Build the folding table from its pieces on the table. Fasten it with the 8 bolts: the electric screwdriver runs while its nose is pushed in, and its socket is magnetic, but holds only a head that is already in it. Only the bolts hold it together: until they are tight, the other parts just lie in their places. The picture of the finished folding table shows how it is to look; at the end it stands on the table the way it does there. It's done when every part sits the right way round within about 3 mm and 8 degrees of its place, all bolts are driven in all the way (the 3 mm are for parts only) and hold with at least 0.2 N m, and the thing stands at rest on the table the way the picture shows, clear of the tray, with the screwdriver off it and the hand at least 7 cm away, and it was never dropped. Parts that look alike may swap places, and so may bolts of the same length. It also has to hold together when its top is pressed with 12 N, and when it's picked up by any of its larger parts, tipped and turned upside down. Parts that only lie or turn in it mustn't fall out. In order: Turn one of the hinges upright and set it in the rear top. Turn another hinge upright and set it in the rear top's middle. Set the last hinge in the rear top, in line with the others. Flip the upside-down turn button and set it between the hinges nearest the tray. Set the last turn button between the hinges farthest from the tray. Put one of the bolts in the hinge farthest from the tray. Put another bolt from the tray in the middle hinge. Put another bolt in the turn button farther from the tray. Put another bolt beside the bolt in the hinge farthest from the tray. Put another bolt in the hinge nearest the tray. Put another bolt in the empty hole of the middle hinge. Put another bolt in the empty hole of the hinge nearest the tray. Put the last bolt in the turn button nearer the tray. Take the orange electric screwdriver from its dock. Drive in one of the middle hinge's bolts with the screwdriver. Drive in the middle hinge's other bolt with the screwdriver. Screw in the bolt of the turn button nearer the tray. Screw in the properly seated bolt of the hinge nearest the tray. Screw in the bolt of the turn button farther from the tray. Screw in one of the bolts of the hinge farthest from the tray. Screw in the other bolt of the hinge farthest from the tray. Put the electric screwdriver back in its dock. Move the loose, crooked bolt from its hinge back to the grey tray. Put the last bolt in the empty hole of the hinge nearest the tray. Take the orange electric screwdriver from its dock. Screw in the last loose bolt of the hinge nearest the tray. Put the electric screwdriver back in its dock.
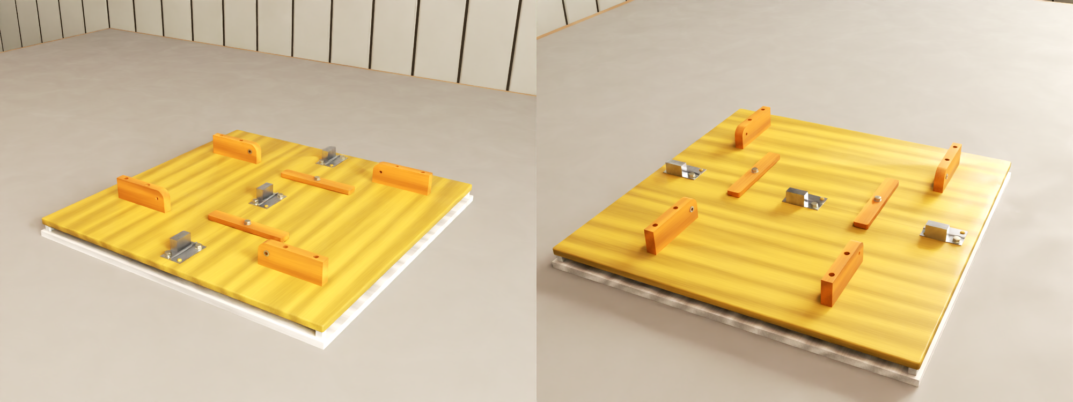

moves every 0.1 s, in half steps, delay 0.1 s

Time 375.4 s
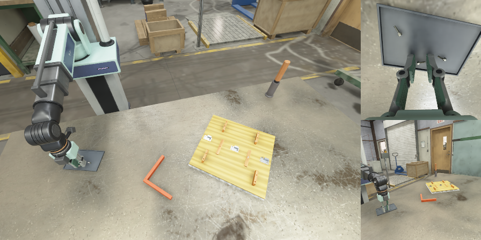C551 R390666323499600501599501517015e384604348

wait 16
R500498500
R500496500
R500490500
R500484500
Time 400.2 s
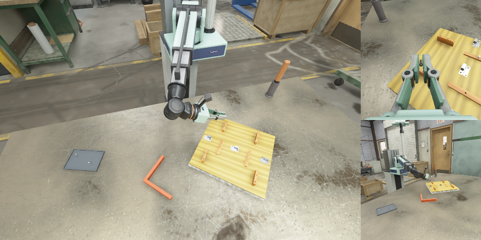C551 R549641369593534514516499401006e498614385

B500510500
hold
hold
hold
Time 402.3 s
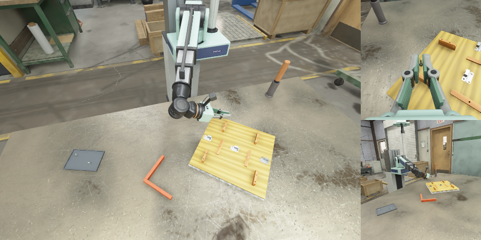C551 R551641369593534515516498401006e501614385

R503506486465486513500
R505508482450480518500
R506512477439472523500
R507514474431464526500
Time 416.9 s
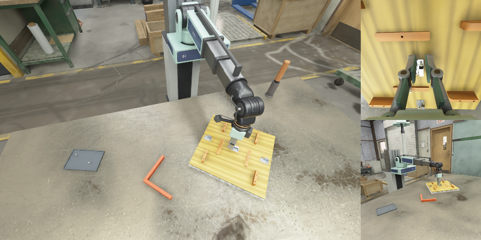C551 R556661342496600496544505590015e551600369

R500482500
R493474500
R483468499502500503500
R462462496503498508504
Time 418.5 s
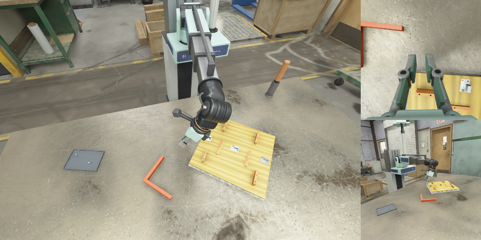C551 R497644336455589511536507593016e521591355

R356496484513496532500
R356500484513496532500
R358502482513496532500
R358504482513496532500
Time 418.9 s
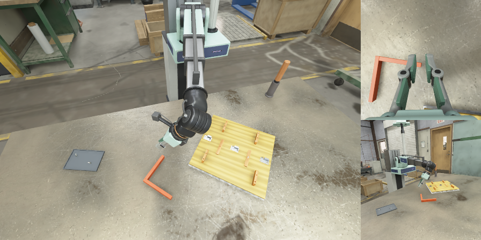C551 R473644333441579516533505594016e508596349

R357506481513496532500
R357508481513496532500
R359512481513496532500
R358518482513498532500
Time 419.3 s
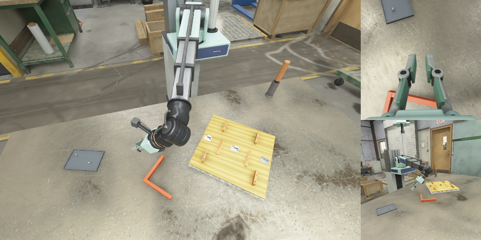C551 R450645330428566521530503595016e495603344

R358520482512498530500
R358524482512498530500
R359526484514496529500
R362532482514496529500
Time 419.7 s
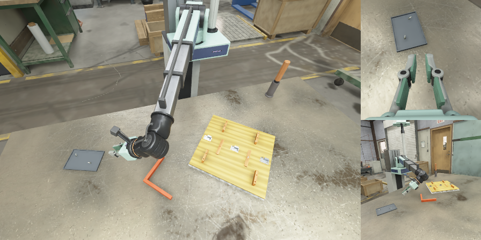C551 R427648328418552524529501596016e479613338

R367538481514498529500
R381542482512498526500
R402546485510498522500
R429546489507498515500
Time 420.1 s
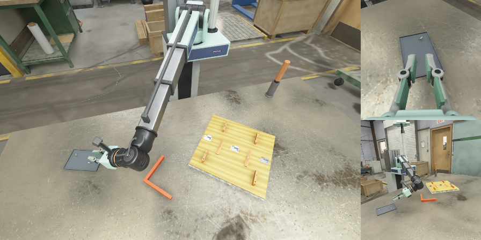C551 R407655325411538527528498596016e465626333

R456542495504498509500
R477534498
R491524501
R498516501
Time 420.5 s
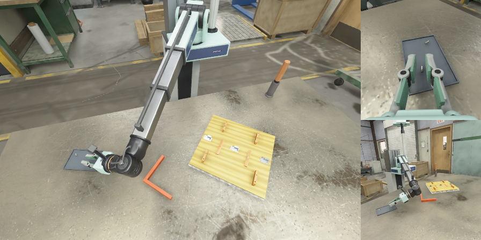C551 R401660324410533527528498596016e461633332

hold
hold
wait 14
R500502500500500500495
R500506500
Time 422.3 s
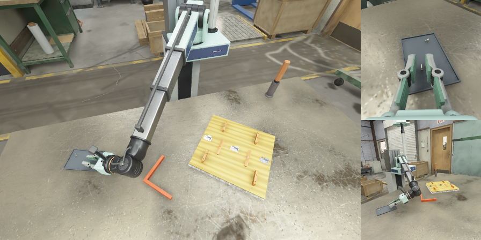C551 R401661325410534526527498596016e461634333

R501512502502500499500
R501514502502498499500
R501514502
R500512500
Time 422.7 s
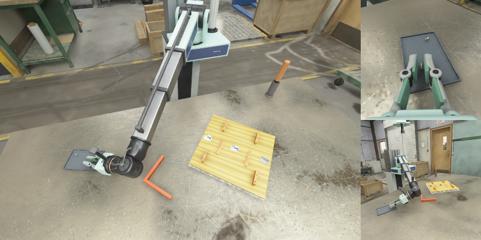C551 R401663325410534526527497596011e461636333

R500510500
R500510500
hold
R500506500
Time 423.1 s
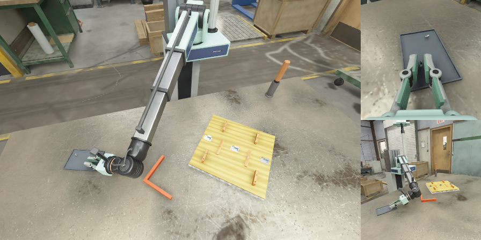C551 R401665325410534526527497596011e461637333

R500504500
R500504500
hold
hold
hold
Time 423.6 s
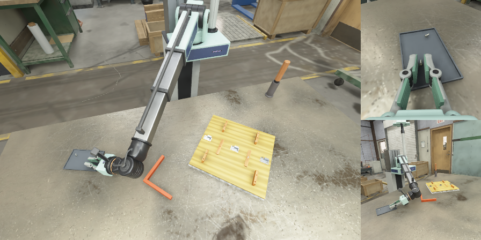C551 R401665325409533526527497596011e461638333

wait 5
R500502500500500500496
hold
hold
hold
hold
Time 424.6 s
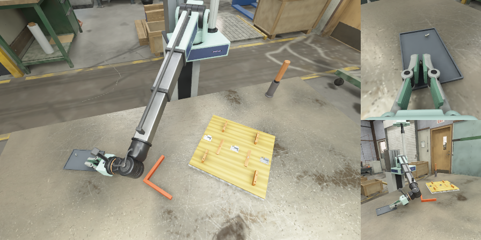C551 R401665325409533526527498596007e461638333

hold
R500502500502500499497
hold
hold
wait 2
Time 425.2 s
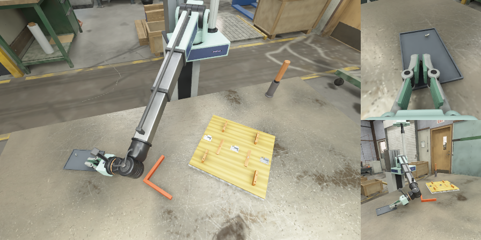C551 R401665325409533526526497596006e461638333

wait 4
R500500500
R500496500
R500490500
R501482502
R507474503499500498500
R516468506497500495500
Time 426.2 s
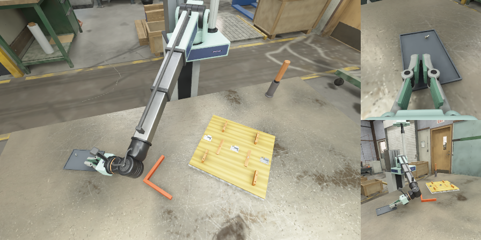C551 R401663325410534526527497596006e461636333

R538462511493502490500
R561460518492502484500
R587462525489502479500
R608466530487502473500
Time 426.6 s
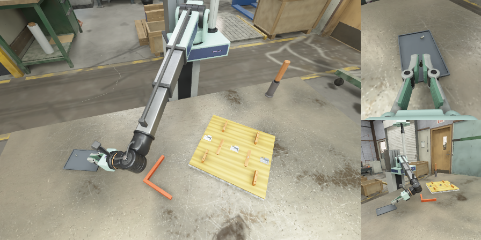C551 R410657327413541525527499596006e467626336

R622470533484502468500
R632474534483502466500
R634478535484502465500
R637482535484504465500
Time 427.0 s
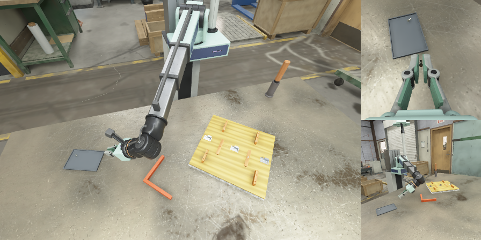C551 R430653332422558521528503596006e481614345

R637484535484504465500
R637486535484504465500
R636488538483504463500
R636490538483504463500
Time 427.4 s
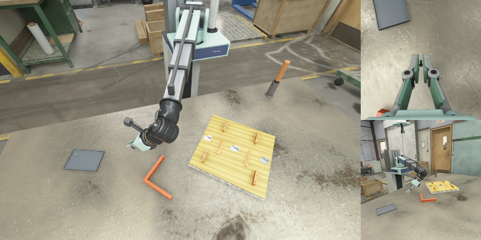C551 R453650338435574517530505595006e493604354

R636492538485504462500
R637492535485506462500
R637496535485506462500
R638498537486506464500
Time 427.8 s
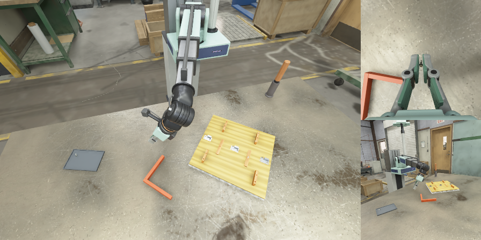C551 R475649344452587511534507594006e504596363

R638500537486504464500
R640502536486506464500
R639504534487506461500
R637508535487506461500
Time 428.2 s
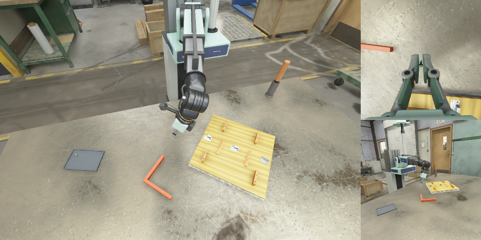C551 R497649350470595505538507592006e514592373

R634512535488506463500
R632516534489506464500
R616522528489504469500
R595528525490504473500
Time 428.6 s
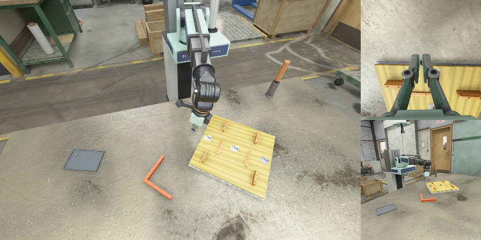C551 R519652355489599499542506591006e523592381

R565532515493502481500
R539532508497502488500
R519528504
R507520500
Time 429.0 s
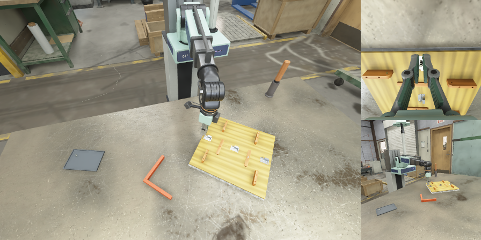C551 R527657357497600496543505590006e526596385

R503512501
hold
R500504500
hold
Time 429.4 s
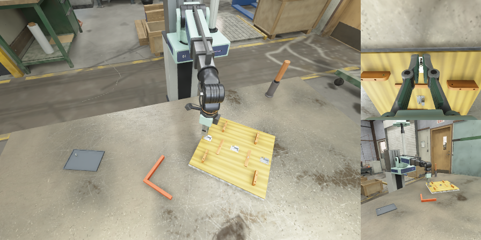C551 R528658357497600496543505590006e526597385

hold
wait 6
R502502499501500502500
hold
R502504499
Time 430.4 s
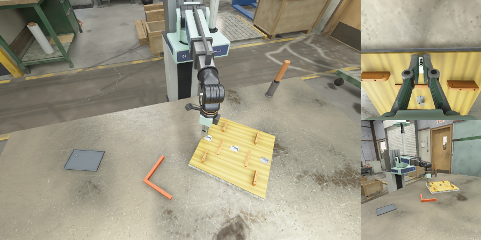C551 R528658357497600496543505590006e526598385

R500504500
R500506500
R500506500
R500506500
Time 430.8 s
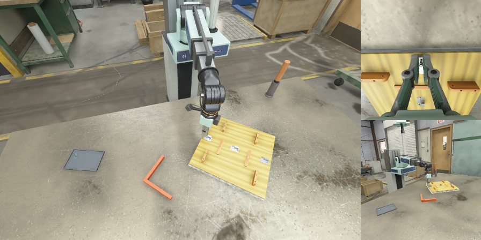C551 R528659357497600497543505590006e527598384

R500506500
R500506500
R500506500
hold
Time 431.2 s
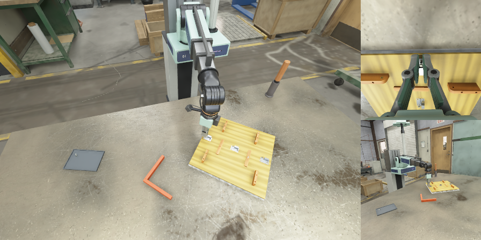C551 R528660357497600497543504590006e527599384

hold
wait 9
R500502500
R500504500
hold
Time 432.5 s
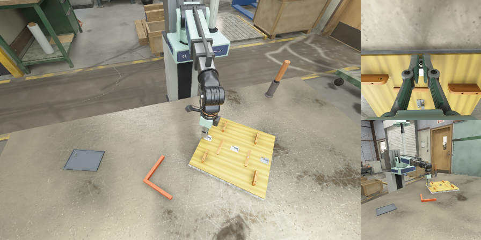C551 R528661357497600497543505590006e527600384

R500504500
R501504502
hold
hold
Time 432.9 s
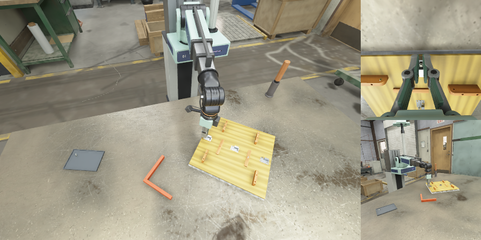C551 R528661357496600497543505590006e527600385

R500502500
R501502497
hold
hold
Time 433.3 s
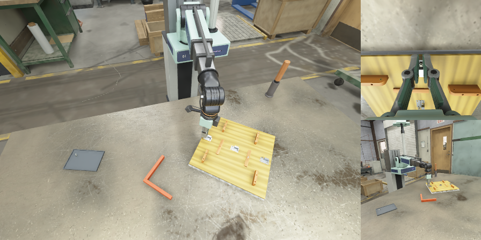C551 R528661357496600497543505590006e527600384

hold
R500502500
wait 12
R500500500
hold
hold
hold
R500500500500500500509
hold
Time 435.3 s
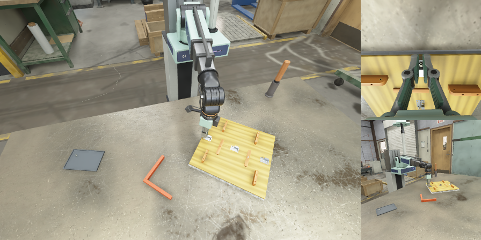C551 R528661357497600497543505590006e527600385

hold
hold
hold
hold
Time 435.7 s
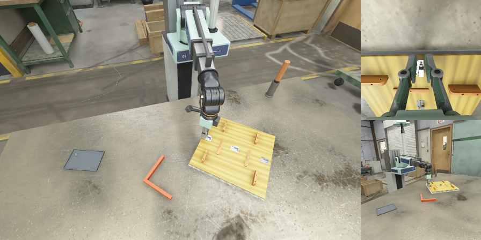C551 R528661357497600497543505590015e527600385

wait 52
R500498500
R500494500
R500486500
R497478499
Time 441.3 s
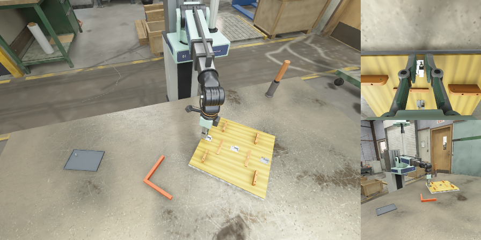C551 R528661357497600497543505590015e527599385

R489472498503500501500
R476468496505502504500
R454468492509504506500
R430468488514506510500
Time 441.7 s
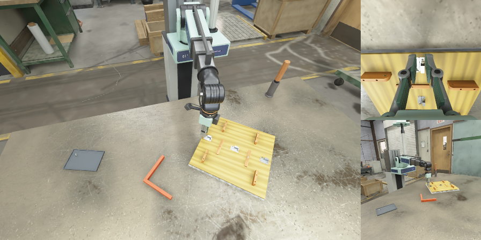C551 R525656357496600498544504590015e525595383

R404472484519508514500
R383476481521510517500
R373482480524512518500
R367486479523512521500
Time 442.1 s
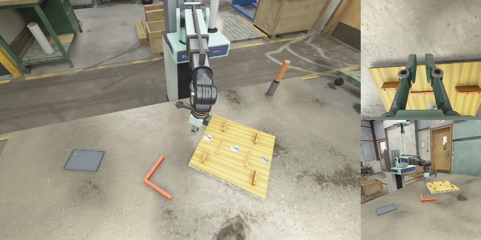C551 R510652354488599508548498588015e514593374

R364490478524512523500
R363492476525512524500
R363492476525512524500
R363494476524512523500
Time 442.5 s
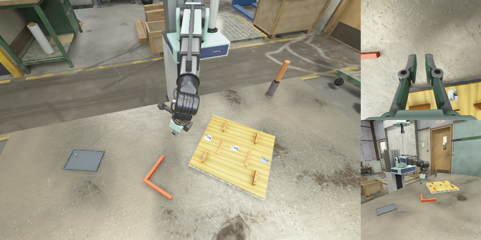C551 R488650351478595522554493584015e501593362

R363494476522512524500
R364496478522512524500
R363498476523510525500
R362500478523510525500
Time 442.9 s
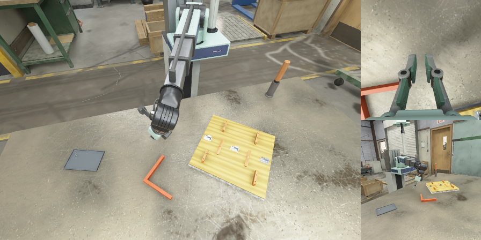C551 R466649347469588536561490579015e486596350

R363502476523510525500
R363502476522510526500
R363504476522510526500
R363506476522508526500
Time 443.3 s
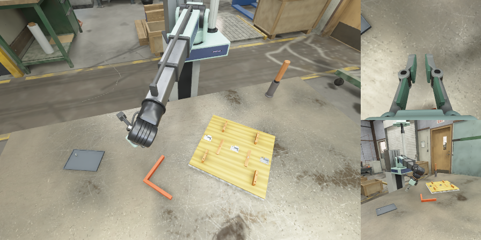C551 R444649344460578549567489573015e471602339

R363508476522508526500
R365510475520508527500
R364510478520508527500
R366514477520506527500
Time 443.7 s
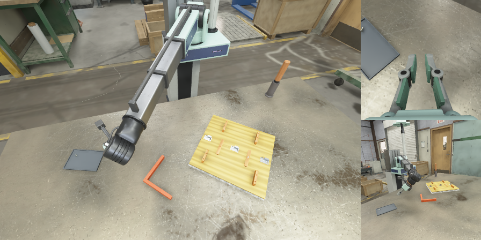C551 R422650340452565559572490569015e455610329

R365516480520506527500
R367518479520506527500
R372522478519506526500
R382528479518504524500
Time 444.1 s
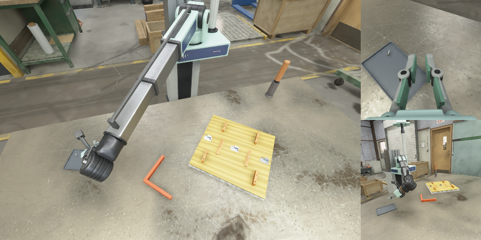C551 R400653337446550568576494565015e438620320

R400534481514504522500
R424536485511502517500
R451536491
R473530496504500507500
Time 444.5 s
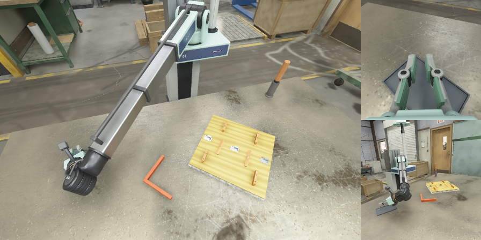C551 R384658334443538573578497563015e427631314

R489522498
R494516499
hold
R500506500
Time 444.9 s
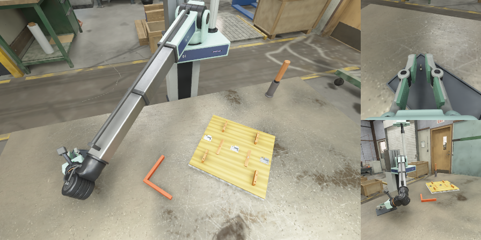C551 R382662334442536573578498563015e426634314

hold
hold
hold
hold
hold
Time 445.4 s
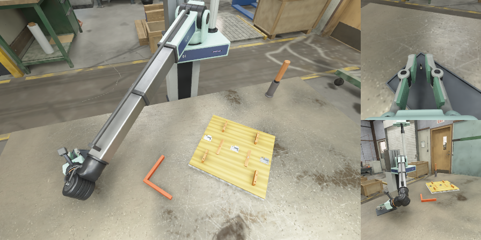C551 R382662334442536573578498563015e426634314

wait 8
R500502500500500500496
R499506498500502500500
R501510497501504502500
R501512497
R500510500
R500508500
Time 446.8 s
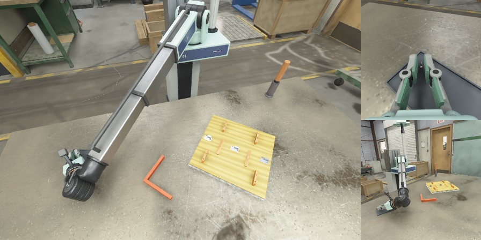C551 R382664333443535574579498561011e425636313

R500508500
hold
R500506500
hold
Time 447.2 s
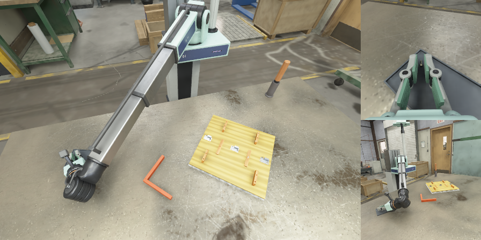C551 R382665333443535574579498561011e425637313

hold
R500502500
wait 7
R500500500500500500496
hold
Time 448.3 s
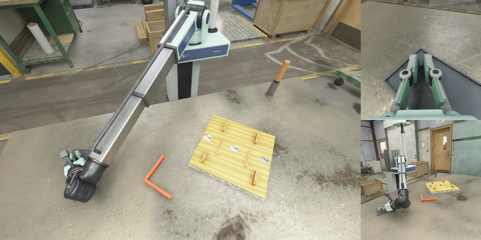C551 R382665333443535574579498561011e425638313

hold
R500500500500500500504
R500500500500500500506
hold
hold
